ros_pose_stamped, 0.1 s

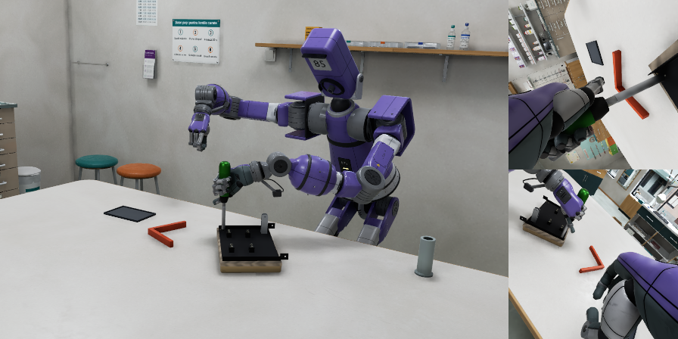R 499 -330 964, 0 0 -100, 87 49 1, 6, tips 18 32 106, 18 62 108, 7 43 74, -10 40 66. L 739 -49 908, 94 -6 -34, 11 99 10, 0, tips 66 -95 79, 21 -31 72, 5 -28 60, -10 -25 54. Base. Camera 1763 924 1324, -76 -61 -23, -63 77 4
right_pose: {position: {x: 0.4992, y: -0.3300, z: 0.9639}, orientation: {x: 0.503, y: 0.864, z: 0.003, w: 0.001}}
right_gripper: {position: 0.0059}
right_thumb: {thumb_x: 0.0176, thumb_y: 0.0321, thumb_z: 0.1062}
right_index: {index_x: 0.0178, index_y: 0.0624, index_z: 0.1078}
right_middle: {middle_x: 0.0065, middle_y: 0.0434, middle_z: 0.0742}
right_ring: {ring_x: -0.0099, ring_y: 0.0402, ring_z: 0.0660}
left_pose: {position: {x: 0.7387, y: -0.0488, z: 0.9075}, orientation: {x: 0.072, y: 0.815, z: 0.011, w: 0.574}}
left_gripper: {position: 0.0000}
left_thumb: {thumb_x: 0.0656, thumb_y: -0.0952, thumb_z: 0.0790}
left_index: {index_x: 0.0211, index_y: -0.0308, index_z: 0.0719}
left_middle: {middle_x: 0.0050, middle_y: -0.0280, middle_z: 0.0605}
left_ring: {ring_x: -0.0105, ring_y: -0.0253, ring_z: 0.0537}
base: {forward: 0.0000, left: 0.0000, turn_left: 0.000}

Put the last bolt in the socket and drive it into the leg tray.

right_pose: {position: {x: 0.4991, y: -0.3300, z: 0.9639}, orientation: {x: 0.503, y: 0.864, z: 0.003, w: 0.001}}
right_gripper: {position: 0.0058}
right_thumb: {thumb_x: 0.0176, thumb_y: 0.0320, thumb_z: 0.1061}
right_index: {index_x: 0.0180, index_y: 0.0620, index_z: 0.1071}
right_middle: {middle_x: 0.0065, middle_y: 0.0435, middle_z: 0.0736}
right_ring: {ring_x: -0.0099, ring_y: 0.0402, ring_z: 0.0661}
left_pose: {position: {x: 0.7387, y: -0.0487, z: 0.8955}, orientation: {x: 0.072, y: 0.817, z: 0.011, w: 0.573}}
left_thumb: {thumb_x: 0.0647, thumb_y: -0.0955, thumb_z: 0.0798}
left_index: {index_x: 0.0217, index_y: -0.0311, index_z: 0.0661}
left_middle: {middle_x: 0.0051, middle_y: -0.0316, middle_z: 0.0587}
left_ring: {ring_x: -0.0114, ring_y: -0.0289, ring_z: 0.0505}
base: {forward: 0.0000, left: -0.0002, turn_left: 0.000}
